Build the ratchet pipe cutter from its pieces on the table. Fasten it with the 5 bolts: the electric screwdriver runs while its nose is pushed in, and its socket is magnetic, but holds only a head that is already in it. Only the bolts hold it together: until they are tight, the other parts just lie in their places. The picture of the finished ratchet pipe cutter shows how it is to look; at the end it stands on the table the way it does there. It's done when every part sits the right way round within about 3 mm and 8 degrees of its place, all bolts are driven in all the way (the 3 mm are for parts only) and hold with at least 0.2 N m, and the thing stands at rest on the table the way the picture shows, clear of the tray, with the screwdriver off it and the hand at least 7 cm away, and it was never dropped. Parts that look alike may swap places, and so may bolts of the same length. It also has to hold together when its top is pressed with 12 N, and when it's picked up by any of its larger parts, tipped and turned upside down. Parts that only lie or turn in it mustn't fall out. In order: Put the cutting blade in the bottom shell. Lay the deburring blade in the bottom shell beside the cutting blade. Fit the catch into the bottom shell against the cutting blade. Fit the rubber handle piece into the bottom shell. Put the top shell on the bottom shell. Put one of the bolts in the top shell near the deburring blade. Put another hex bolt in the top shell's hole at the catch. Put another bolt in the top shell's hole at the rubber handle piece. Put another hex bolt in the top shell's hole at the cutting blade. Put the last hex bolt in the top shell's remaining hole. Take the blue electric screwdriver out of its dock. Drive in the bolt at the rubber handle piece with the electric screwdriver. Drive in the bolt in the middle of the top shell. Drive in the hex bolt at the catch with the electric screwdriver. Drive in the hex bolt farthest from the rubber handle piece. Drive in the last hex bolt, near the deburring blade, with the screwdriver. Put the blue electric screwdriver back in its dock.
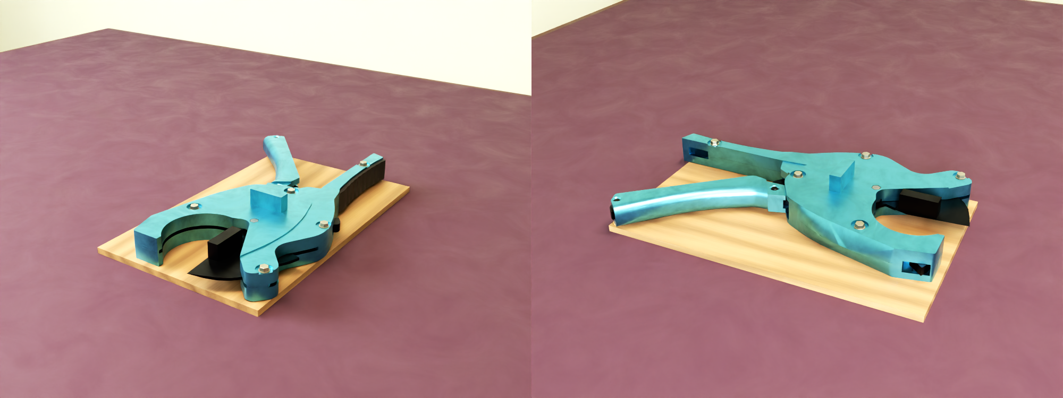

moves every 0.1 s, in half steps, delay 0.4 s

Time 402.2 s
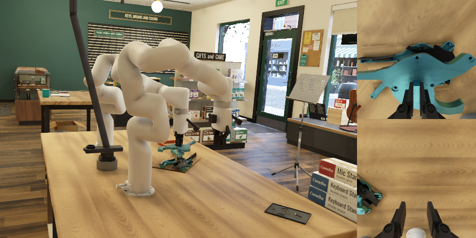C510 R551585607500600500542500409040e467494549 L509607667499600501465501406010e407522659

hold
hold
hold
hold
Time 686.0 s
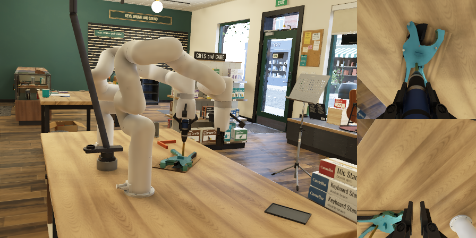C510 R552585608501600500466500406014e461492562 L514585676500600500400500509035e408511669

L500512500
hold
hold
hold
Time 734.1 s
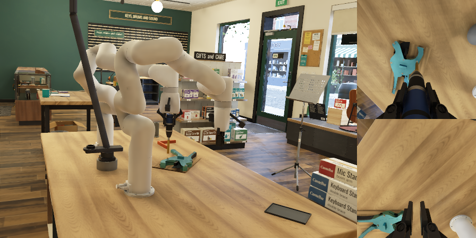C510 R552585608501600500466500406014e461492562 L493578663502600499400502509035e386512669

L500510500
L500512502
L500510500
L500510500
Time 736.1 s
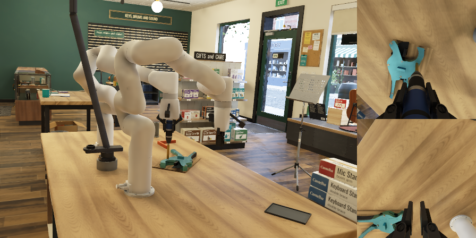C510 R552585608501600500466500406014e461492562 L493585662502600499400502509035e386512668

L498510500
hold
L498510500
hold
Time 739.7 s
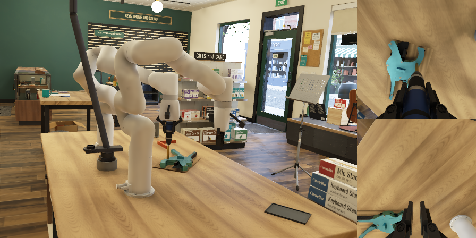C510 R552585608501600500466500406014e461492562 L494586662502600499400502509035e387512668

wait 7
Le497494506
hold
hold
hold
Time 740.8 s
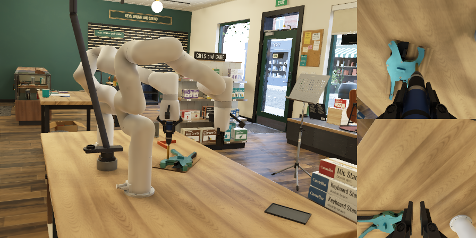C510 R552585608501600500466500406014e461492562 L494586662502600499400502509035e387512668

hold
hold
hold
hold
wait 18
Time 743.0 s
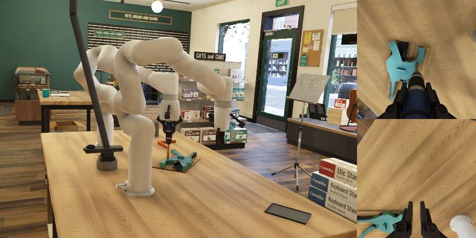C510 R552585608501600500466500406014e461492562 L494586662502600499400502509035e387511669

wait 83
L498506502
L498490502
L498470502
L498452502
L499438508
L493442535
L489452563
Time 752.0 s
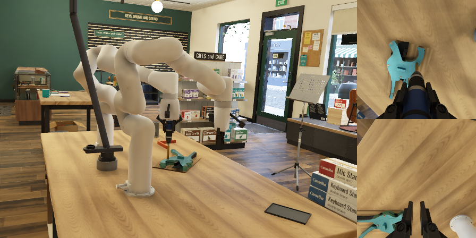C510 R552585608501600500466500406014e461492562 L493585662502600499400502509035e386511669

L488468585e490494511
L487482593
L485486597
L483484597
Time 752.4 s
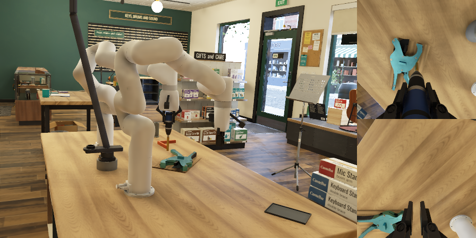C510 R552585608501600500466500406014e461492562 L492572670503600499400503509035e384509673

L482484599e499496504
L485484597
L484484599
L484482603
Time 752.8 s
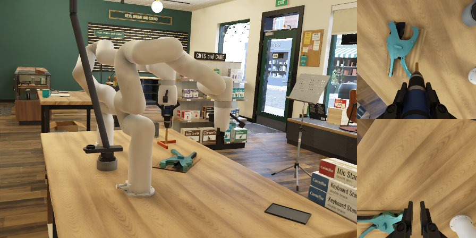C510 R552585608501600500466500406014e461492562 L489569688502600499400502509035e382508674

L484484599e519488509
L484484601
L484484599
L484482601502500500500
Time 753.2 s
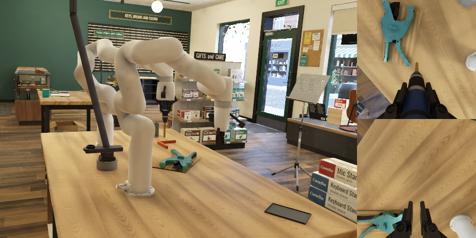C510 R552585608501600500466500406014e461492562 L485566712502600499400502509035e383506677

L484484599
L486484601
L487484597e532480531
L485482597
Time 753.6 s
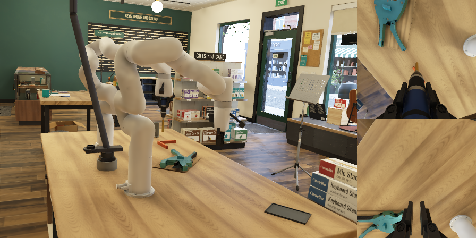C510 R552585608501600500466500406014e461492562 L482563732502600499400502509035e387503679

L485486595
L485490597
L484492599
L484494599
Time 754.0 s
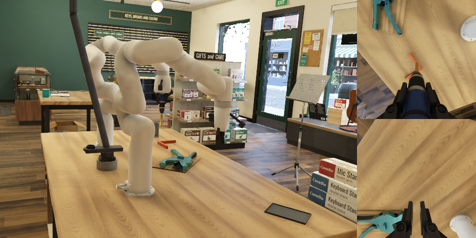C510 R552585608501600500466500406014e461492562 L478559756502600499400502510035e395498688

L484496599
L484496601
L486496599
L486496599
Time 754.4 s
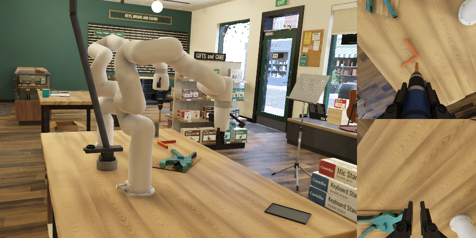C510 R552585608501600500466500406014e461492562 L474558778502600499400502510035e400493700

L485498597
L485498597
L485504593
L486514585
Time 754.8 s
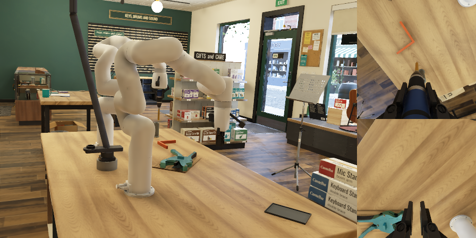C510 R552585608501600500466500406014e461492562 L471558800502600499400502509035e404491716

L493542553
L496564526
L501576506
L502572502
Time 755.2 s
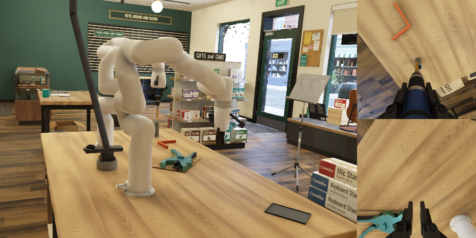C510 R552585608501600500466500406014e461492562 L467559820502600499400502509035e407492732

L502572498
L503570496
L501558496
L500542498
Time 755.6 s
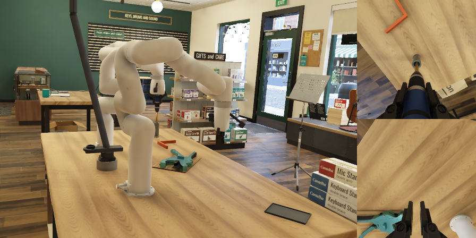C510 R552585608501600500466500406014e461492562 L467572824502600500400502509035e407493736

L500520500
L500506498
hold
hold
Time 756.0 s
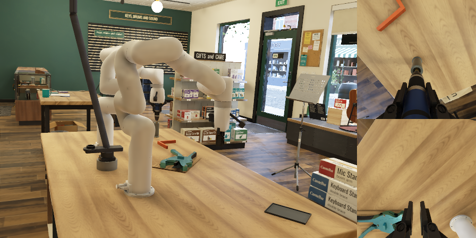C510 R552585608501600500466500406014e461492562 L467587824502600500400502509035e408494740

hold
hold
hold
hold
hold
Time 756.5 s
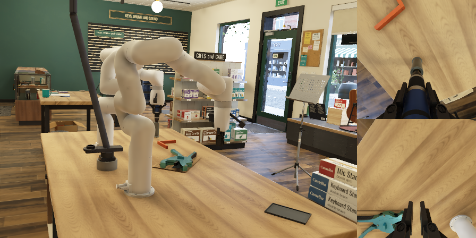C510 R552585608501600500466500406014e461492562 L467588823502600500400502509035e408494740

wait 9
L500500500
L500504502498500498500
L498506502
L498506502
L502504500
L500506498
L500506500
L500504500
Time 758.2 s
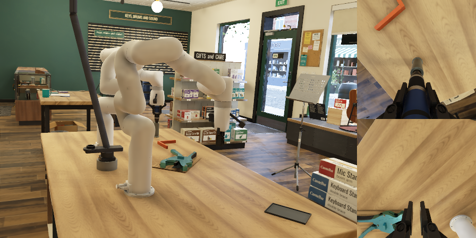C510 R552585608501600500466500406014e461492562 L467590824503600499400503509035e408495740

L500506500
L500506500
hold
L500502502
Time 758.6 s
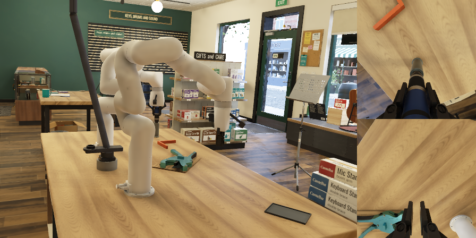C510 R552585608501600500466500406014e461492562 L467591824503600499400503509035e409495741

L500504502
hold
hold
hold
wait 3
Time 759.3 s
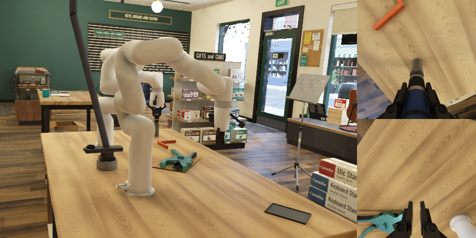C510 R552585608501600500466500406014e461492562 L467592824503600498400503509035e409495741

hold
Le509500495
hold
hold
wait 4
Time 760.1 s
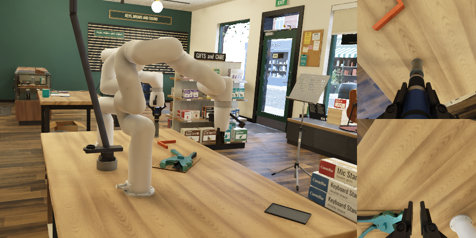C510 R552585608501600500466500406014e461492562 L467592824502600498400503509035e410495741

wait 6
L500506502502500500521
L500502500
L500496500
L500480502
L500464502
L500448502
L498440500
L498434500
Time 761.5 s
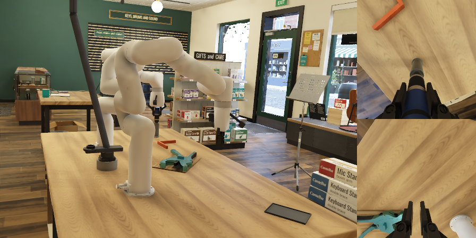C510 R552585608501600500466500406014e461492562 L467591823502600499400502509047e410495740

L498440500
L502450498
L502464500
L502482498
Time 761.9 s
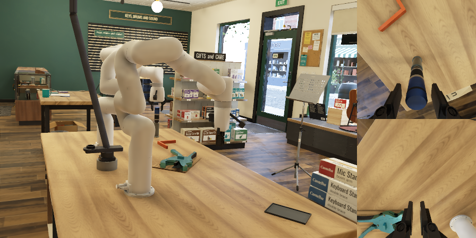C510 R552585608501600500466500406014e461492562 L467579824503600500400503509056e408494736

hold
hold
hold
hold
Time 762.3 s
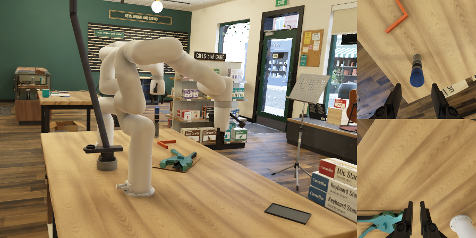C510 R552585608501600500466500406014e461492562 L467570824502600499400503509056e408493735

hold
hold
hold
hold
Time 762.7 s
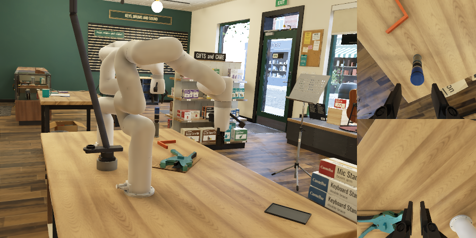C510 R552585608501600500466500406014e461492562 L467569824502600499400502509056e408493735

hold
hold
hold
hold
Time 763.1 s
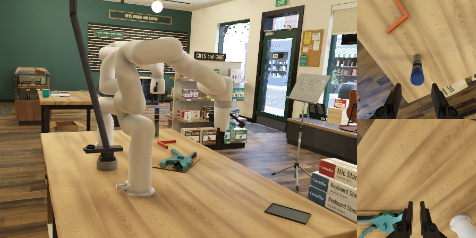C510 R552585608501600500466500406014e461492562 L467569824502600499400502509056e408493735

done
